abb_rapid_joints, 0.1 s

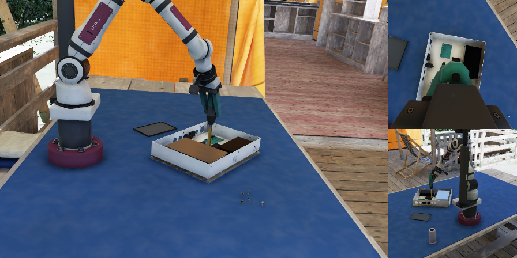R joints 2 25 110 29 42 -98, 436 73 156, 26 36 -90, 81 -58 1, 34. Camera 283 -1167 557, 7 93 -35, 100 -5 8
MoveAbsJ [2.5,24.6,110.2,28.5,41.7,-97.5], vmax, fine, tool0;
g_MoveTo 34.0;

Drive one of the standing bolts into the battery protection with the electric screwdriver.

MoveAbsJ [2.4,24.6,110.3,28.5,41.5,-97.3], vmax, fine, tool0;
g_MoveTo 0.3;
